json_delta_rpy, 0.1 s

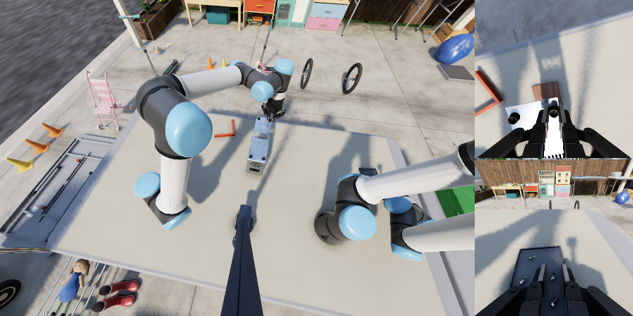R 345 -701 38, 88 2 -47, 2 -100 0, 22. L 543 -61 196, -1 0 -100, -26 -97 0, 15. Camera -95 12 846, 48 9 -87, 18 -98 0

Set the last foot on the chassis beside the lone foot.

{"left": {"grip": 0.00}}
